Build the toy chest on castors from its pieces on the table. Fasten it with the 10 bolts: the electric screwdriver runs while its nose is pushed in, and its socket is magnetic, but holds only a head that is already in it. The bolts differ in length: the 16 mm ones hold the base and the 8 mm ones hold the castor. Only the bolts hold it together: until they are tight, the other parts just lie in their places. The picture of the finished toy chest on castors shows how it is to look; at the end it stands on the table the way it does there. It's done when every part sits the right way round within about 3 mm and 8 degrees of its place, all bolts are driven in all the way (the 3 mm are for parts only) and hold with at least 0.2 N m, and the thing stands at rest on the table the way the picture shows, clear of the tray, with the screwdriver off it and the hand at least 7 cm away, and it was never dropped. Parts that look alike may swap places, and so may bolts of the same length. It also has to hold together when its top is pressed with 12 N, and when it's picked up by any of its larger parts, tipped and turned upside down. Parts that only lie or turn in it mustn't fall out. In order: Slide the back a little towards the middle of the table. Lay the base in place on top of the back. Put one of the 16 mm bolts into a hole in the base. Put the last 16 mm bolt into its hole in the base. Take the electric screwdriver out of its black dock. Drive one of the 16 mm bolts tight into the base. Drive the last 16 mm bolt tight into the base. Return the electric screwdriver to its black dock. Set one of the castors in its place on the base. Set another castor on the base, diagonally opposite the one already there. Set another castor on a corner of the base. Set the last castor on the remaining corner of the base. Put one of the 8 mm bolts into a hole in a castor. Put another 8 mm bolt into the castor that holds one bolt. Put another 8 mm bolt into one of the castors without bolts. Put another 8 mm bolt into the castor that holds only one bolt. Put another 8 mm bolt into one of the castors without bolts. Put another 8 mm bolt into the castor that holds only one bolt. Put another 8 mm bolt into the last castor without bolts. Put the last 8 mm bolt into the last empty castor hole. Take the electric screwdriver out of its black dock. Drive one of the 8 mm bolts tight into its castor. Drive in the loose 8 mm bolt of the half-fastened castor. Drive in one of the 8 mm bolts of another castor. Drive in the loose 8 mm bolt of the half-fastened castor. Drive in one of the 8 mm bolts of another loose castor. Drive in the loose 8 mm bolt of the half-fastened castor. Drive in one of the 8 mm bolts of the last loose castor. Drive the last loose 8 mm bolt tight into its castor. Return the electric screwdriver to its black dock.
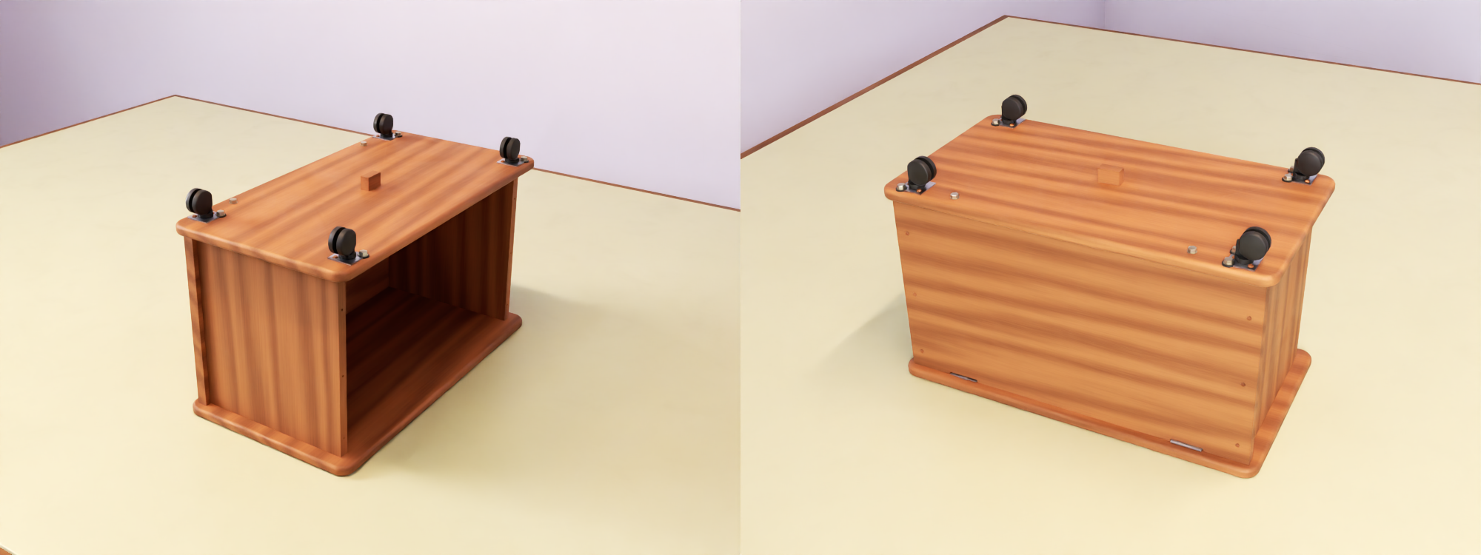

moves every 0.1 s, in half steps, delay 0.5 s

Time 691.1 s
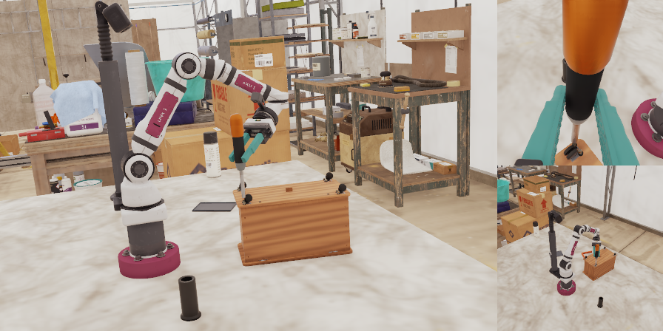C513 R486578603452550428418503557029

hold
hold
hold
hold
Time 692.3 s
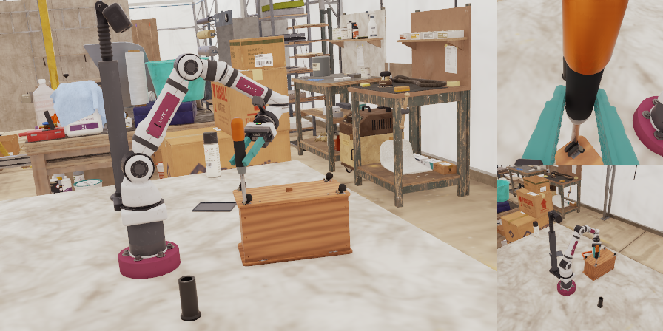C513 R486580603452550428418503557029

hold
hold
hold
hold
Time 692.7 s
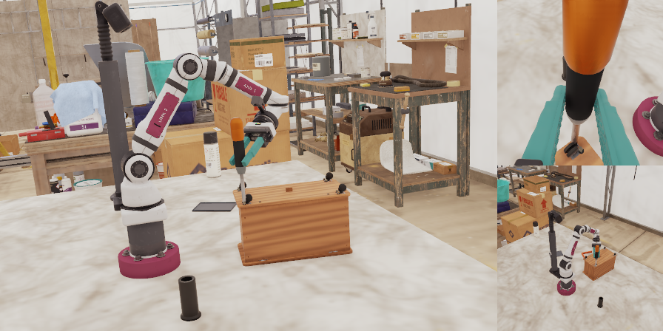C513 R486580603452550428418503557029

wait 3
R500502500
hold
R499504503
R499504503
R500504500
R500504500
R500506500
hold
R500504500
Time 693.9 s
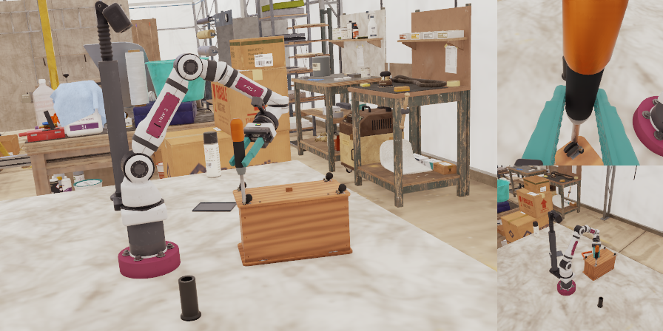C513 R486581603452550428418503557029

hold
hold
hold
R497502499
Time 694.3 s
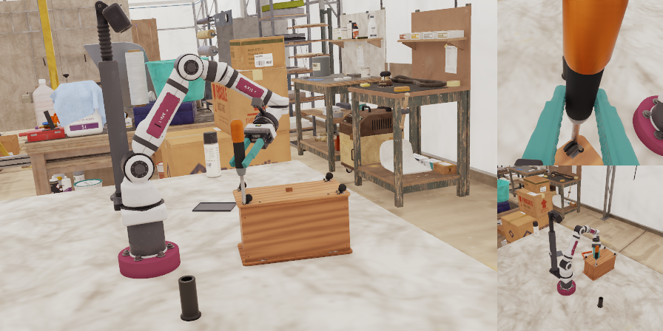C513 R486581603452550428418504557029

hold
R498502501
hold
hold
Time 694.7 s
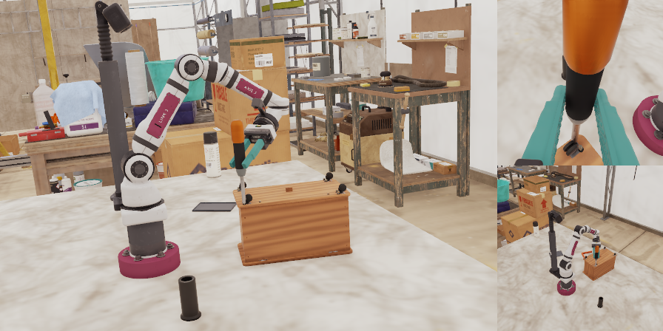C513 R486581603452550428418503557029

hold
hold
hold
hold
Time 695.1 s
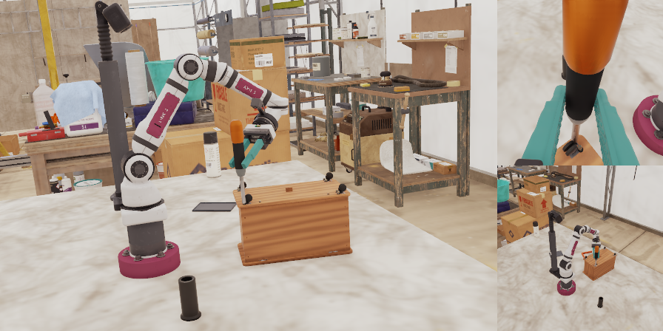C513 R485582603452550428418504557029

hold
hold
hold
hold
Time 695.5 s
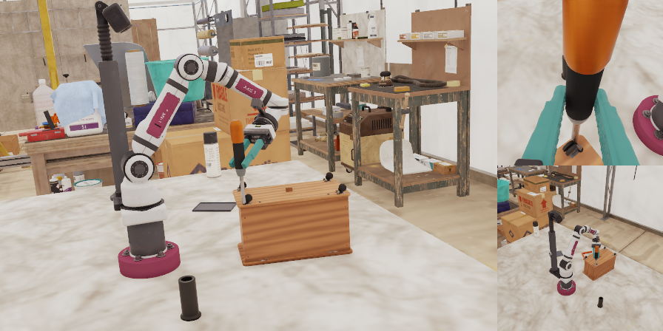C513 R485582603452550428418504557029

hold
hold
hold
hold
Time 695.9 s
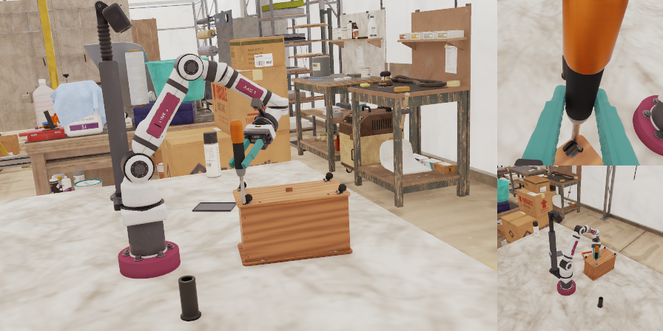C513 R485582603452550428418504557029

R502504499
hold
R500504500
hold
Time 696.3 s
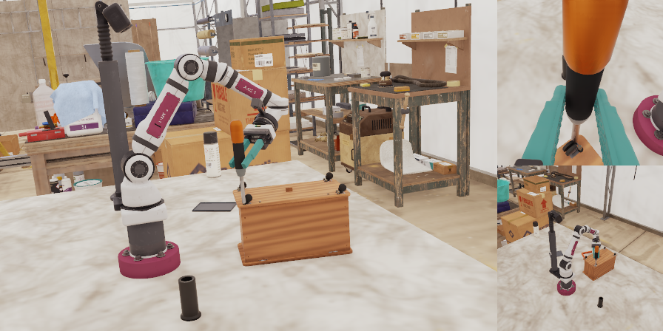C513 R485582603452550428418504557029

hold
hold
R500504500
hold
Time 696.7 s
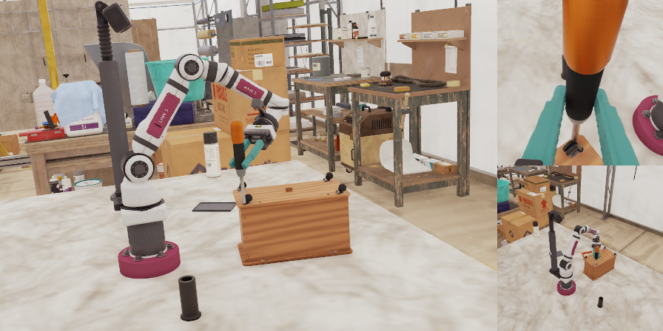C513 R485582603452550428418503557029

R500504500
hold
R500504500
hold
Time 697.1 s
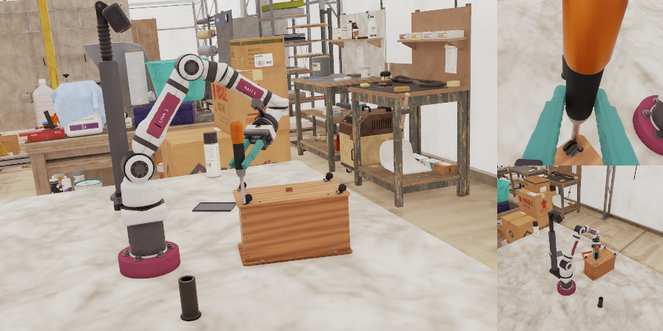C513 R485582603452550428418504557029

hold
hold
R500504500
hold
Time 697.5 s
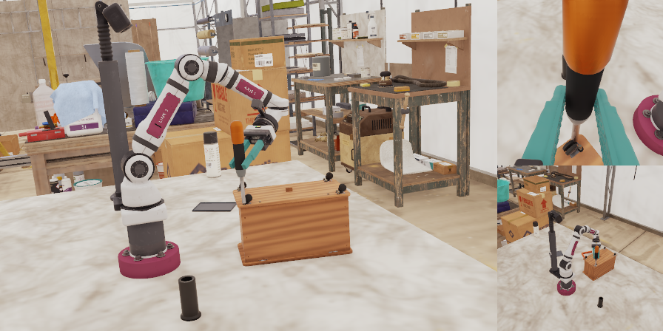C513 R485582603452550428418504557029

hold
hold
hold
R500504500
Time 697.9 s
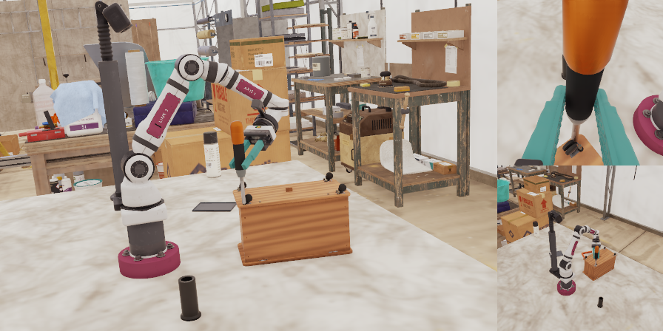C513 R485582603452550427418503557029

hold
hold
hold
R500504500
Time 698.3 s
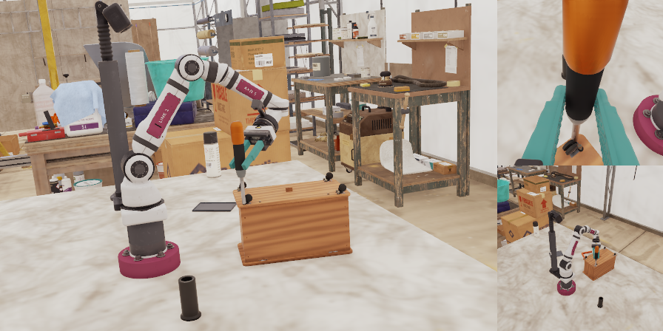C513 R485582603452549427418503557029

hold
hold
hold
R500504500
